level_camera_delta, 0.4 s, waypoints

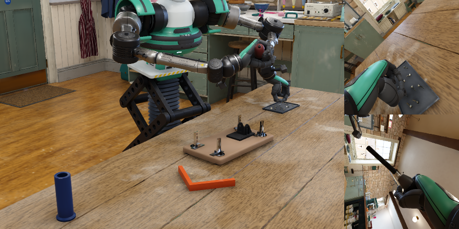R 348 301 1519, 97 16 -17, 23 -67 71, 0, tips 35 62 103, 20 36 70, 6 35 71, -9 30 68, -22 29 67. L 461 574 1916, 4 100 -6, -80 0 -60, 0, tips 18 -40 105, 19 -54 107, 6 -45 66, -10 -42 59, -21 -40 53. Base. Camera 594, 0 31 95, 100 1 0

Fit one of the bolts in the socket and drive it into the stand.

R500499500501500501500t499503499i500509488m500506483r498510480l501510478 L500498500500500500500t500498499i500502499m500501501r500500501l500500501 B500501500
